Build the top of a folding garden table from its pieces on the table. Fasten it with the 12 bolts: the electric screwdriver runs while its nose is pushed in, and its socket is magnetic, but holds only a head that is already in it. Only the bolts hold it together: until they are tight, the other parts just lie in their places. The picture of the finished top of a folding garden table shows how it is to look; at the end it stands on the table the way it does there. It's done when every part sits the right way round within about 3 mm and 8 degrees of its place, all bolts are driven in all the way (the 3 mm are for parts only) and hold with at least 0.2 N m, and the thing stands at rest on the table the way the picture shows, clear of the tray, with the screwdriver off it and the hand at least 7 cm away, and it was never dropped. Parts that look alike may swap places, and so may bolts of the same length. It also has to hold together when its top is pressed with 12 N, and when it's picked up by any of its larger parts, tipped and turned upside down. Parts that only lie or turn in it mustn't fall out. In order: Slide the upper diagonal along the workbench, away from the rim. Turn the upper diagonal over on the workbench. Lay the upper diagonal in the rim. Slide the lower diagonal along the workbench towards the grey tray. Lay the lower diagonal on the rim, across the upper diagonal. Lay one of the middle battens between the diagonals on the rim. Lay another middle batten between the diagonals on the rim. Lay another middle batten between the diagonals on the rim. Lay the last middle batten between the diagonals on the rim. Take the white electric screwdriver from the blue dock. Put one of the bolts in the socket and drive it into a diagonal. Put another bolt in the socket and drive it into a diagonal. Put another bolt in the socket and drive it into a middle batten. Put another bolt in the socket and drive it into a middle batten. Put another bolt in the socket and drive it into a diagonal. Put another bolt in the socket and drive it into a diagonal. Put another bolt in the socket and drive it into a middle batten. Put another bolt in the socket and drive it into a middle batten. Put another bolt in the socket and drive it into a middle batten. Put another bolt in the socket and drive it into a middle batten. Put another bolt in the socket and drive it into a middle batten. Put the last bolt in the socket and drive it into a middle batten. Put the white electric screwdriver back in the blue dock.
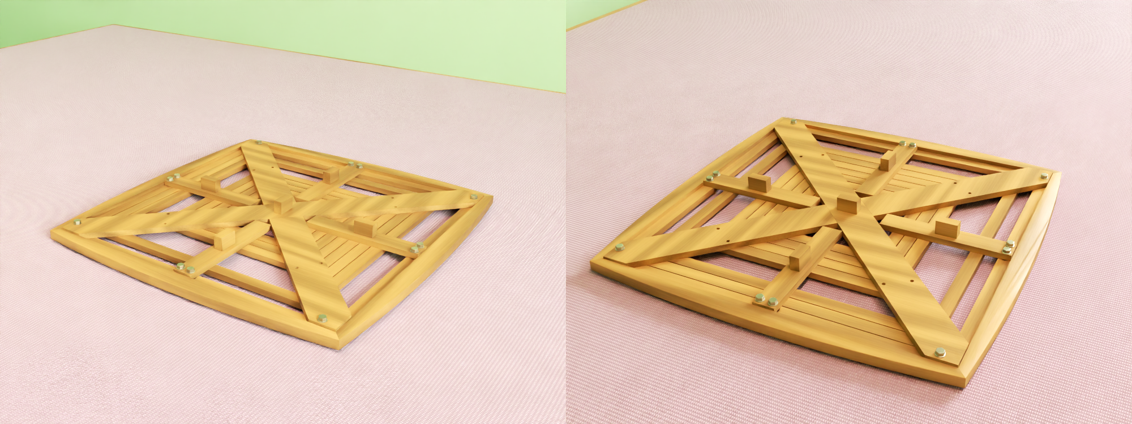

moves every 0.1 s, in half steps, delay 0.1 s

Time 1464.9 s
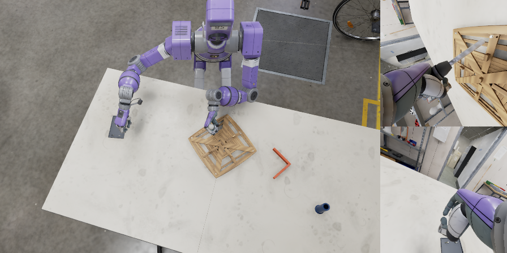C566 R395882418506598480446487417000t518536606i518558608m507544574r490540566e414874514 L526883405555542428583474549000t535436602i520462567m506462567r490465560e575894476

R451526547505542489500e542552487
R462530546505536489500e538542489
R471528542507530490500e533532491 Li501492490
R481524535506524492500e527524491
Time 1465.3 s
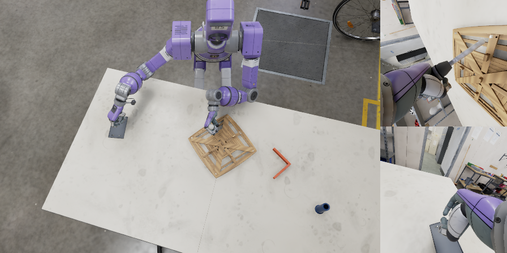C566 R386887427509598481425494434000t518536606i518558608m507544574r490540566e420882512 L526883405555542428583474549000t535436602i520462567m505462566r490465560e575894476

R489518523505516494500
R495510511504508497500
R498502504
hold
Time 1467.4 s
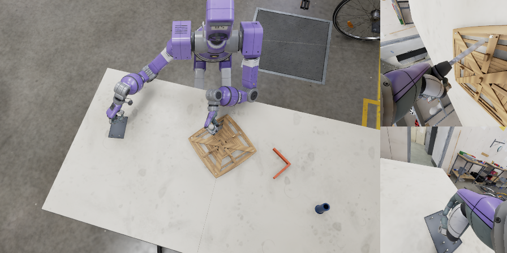C566 R383891433511598483417500445000t518536606i518558608m507544574r490540566e424886512 L526883405555542428583474549000t535436602i520462567m505462566r491465560e575893476

hold
hold
hold
Lr499493493
Lm500492493
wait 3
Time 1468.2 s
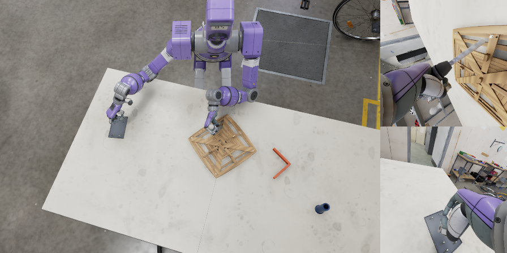C566 R383891433512598483417500445000t518536606i518558608m507544574r490540566e424886512 L526883405555542428583474549000t535436602i520462567m506463566r490465560e575893476

hold
hold
Lm500492494
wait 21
Li501492490
hold
hold
hold
hold
hold
hold
R502500501500502500500
R508500502500510500500 Lm500492495
R515498501500520500500
R523496498500528500500
R528496498500534500500 Lr500493493
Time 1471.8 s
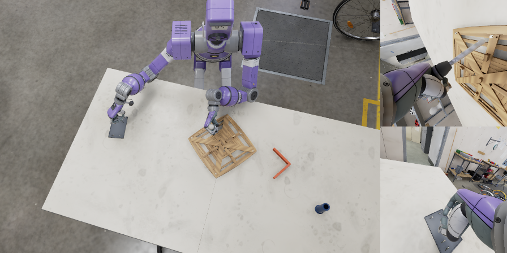C566 R385891433510598482412500453000t518536606i518558608m507544574r490540566e426887510 L526883405555542428583474549000t535436602i520462567m506462567r490465560e575893476

R531496499500538500500
R530498501500540500500
R529498500500538500500 Lm500492494
R529498499500538500500
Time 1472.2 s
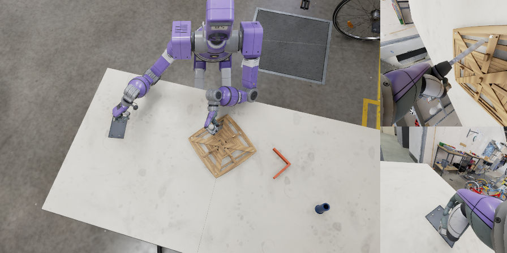C566 R391890433504598479402500479000t518536606i518558608m507544574r490540566e430889505 L526883405555542428583474549000t535436602i520462567m506462567r491465560e575893476

R529498499502538501500
R527498499500538500500e533510458 Lr499493493
R521502503500536500500e587528429
R517506506501536498500e601528426
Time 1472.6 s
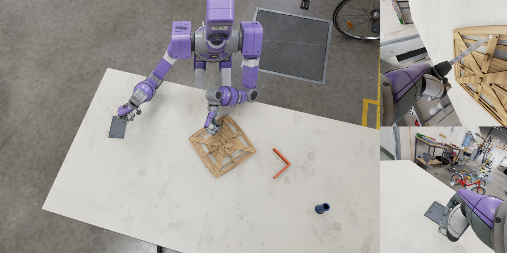C566 R396890432499598478400499503000t518536606i518558608m507544574r490540566e434890499 L526883405555542428583474549000t535436602i520462567m506462566r491465560e575893476

R513514510503538499500e579514447 Lm499492494
R499518515502538501500e548506470
R488526521502538501500e540504477
R481530522502538501500e536502480
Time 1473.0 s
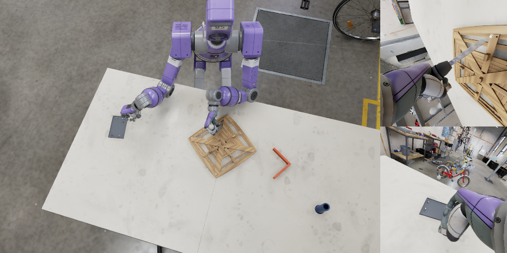C566 R398892435494598479405500530000t518536606i518558608m507544574r490540566e450894488 L526883405555542428583474549000t535436602i520462567m505463566r490465560e575893476

R478534523502538501500e534500481 Lm500492494
R478534523502538501500
R480532524500538500500
R481532526500538500500
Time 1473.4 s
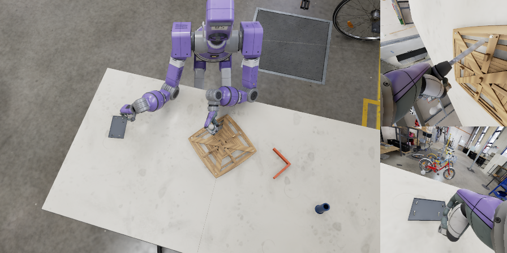C566 R393899440488598483418500558000t518536606i518558608m507544574r490540566e457894484 L526883405555542428583474549000t535436602i520462567m505463566r490465560e575893476

R482530525500538500500
R480532524502540501500
R478536523502538501500
R478540523500534500500
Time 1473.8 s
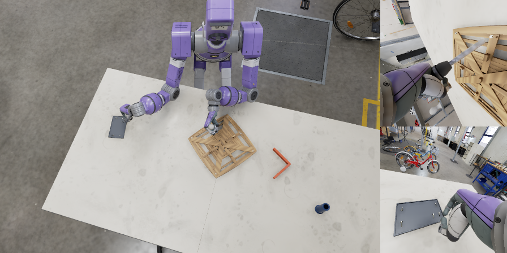C566 R389906445484598487437500578000t518536606i518558608m507544574r490540566e457893482 L526883405555542428583474549000t535436602i520462567m505463566r490465560e575893476

R486542515499524502500
R497542507
R502530501500502500500
R502512501
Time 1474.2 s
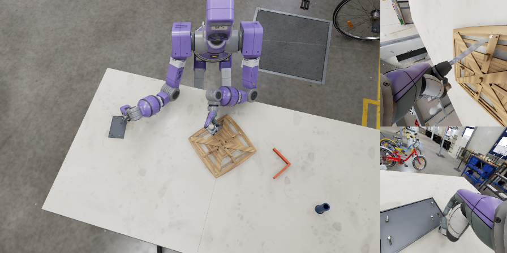C566 R387914448482598490449500586000t518536606i518558608m507544574r490540566e457893482 L526883405555542428583474549000t535436602i520462567m505463566r490465560e575893476

hold
hold
Lm501492494
hold
hold
Lm500492494
hold
hold
hold
Lm499492494
hold
hold
Li500492490
hold
hold
hold
hold
Lm500492494
hold
hold
Li501492490
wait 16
Lm501492494
hold
hold
Lm500492494
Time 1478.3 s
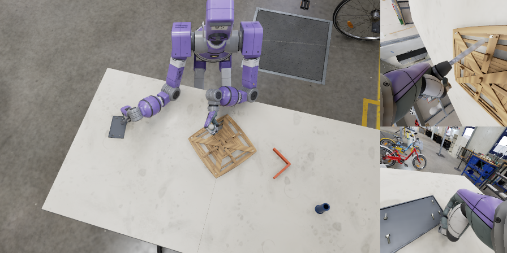C566 R387915448482598489449500586000t518536606i518558608m507544574r490540566e458894483 L526883405555542428583474549000t535436602i520462567m505463566r490465560e575893476

hold
hold
hold
Lm499492494
hold
Lr500492494
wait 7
Lr499493493
Lm500492494
Rt500498500i500502500
R490504493500494500500t500496500i499504500
R479506483500484500500
R475512482500482500500
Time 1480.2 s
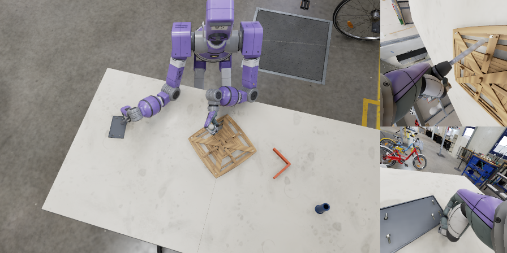C566 R386916447483598489446500584004t517534606i518560608m507544574r490540566e457893483 L526883405555542428583474549000t535436602i520462567m505463566r490465560e575893476

R478516485500486500500i500501500 Li501492490
R488518492500492500500
R495514497
R499510502
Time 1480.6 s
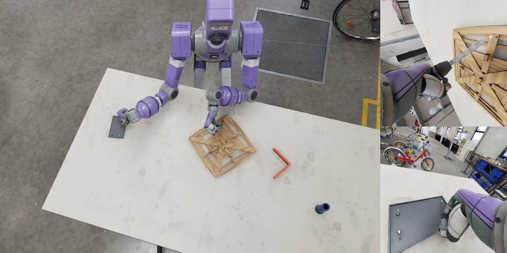C566 R382918444484598488439500579006t517532606i518562608m507544574r490540566e455893483 L526883405555542428583474549000t535436602i520462567m505463566r490465560e575893476

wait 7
R500502500t499499501
hold
Rt499503500i500496500
Rt500502499i500498499r500500499
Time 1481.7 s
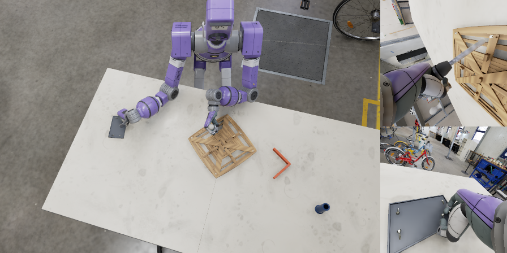C566 R382920444484598487439500579005t518532606i518561608m507544574r490540566e455894483 L526883405555542428583474549000t535436602i520462567m505463566r490465560e575893476

Rt500505498i501496498m500500497r500500497
Rt501504498i501497498
Rt500504499m500500497r500500497
Rm500500497r500500497
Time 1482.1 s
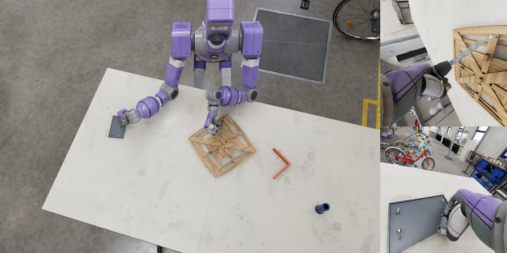C566 R382920444484598488439500579000t518537604i519557606m507544571r490540563e455894483 L526883405555542428583474549000t535436602i520462567m505463566r490465560e575893476

Ri500499500m500500497 Lm501492494
R500502500t500501500i500498500m500500497r500500497
Rt500501500m500500497r500501497
Rt500502500i500498500m500500497
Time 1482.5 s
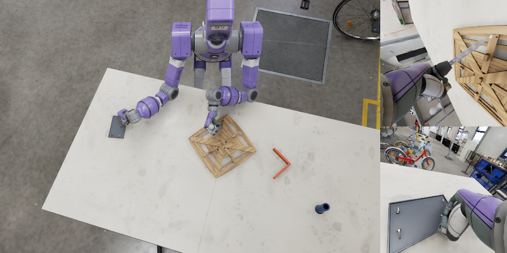C566 R382920444484598488439500579000t518539604i519555606m507544567r490540559e456894484 L526883405555542428583474549000t535436602i520462567m506463566r490465560e575893476

Rt500501500m500500497r500501498
Rt500502500i500498500r500501498 Lm499492494
Rt500502500m500501498
Ri500498500r500501499
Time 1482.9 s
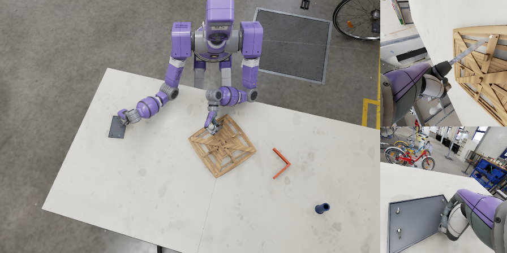C566 R382920444484598488439500579000t518540605i519554606m507544564r490542557e456894484 L526883405555542428583474549000t535436602i520462567m505463566r490465560e575893476

R498502499t500503499m500501498r500501499
Ri500497499
R500502500i500498499m499500500
Rm500500501r500500501
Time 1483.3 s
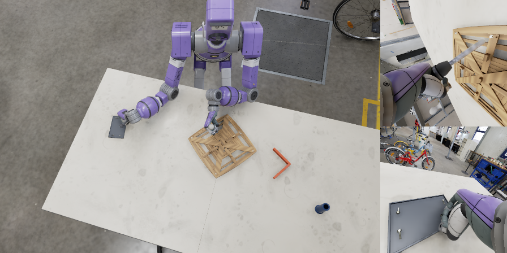C566 R382920444484598487439500579000t518540605i519554607m506545563r490543556e455894483 L526883405555542428583474549000t535436602i520462567m505463566r490465560e575893476

Rt500503499i500497499
Rr500501500
Rm500500499
hold
hold
